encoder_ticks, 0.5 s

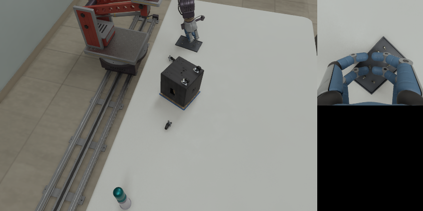R joints 49 38 116 30 28 -20, 676 -340 23, 19 13 -97, 57 -82 1, 6, tips 18 -11 131, 18 11 131, -18 12 131, -18 -11 131. Torso joints 355. Base. Camera 806 -1482 1001, -16 52 -84, 96 29 0
2603,2477,3365,2386,2366,1824,6,18,-11,131,18,11,131,-18,12,131,-18,-11,131,355,0,0,2048

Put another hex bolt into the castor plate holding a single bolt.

2601,2483,3364,2380,2360,1829,6,18,-11,131,18,11,131,-18,12,130,-18,-11,131,355,0,0,2048
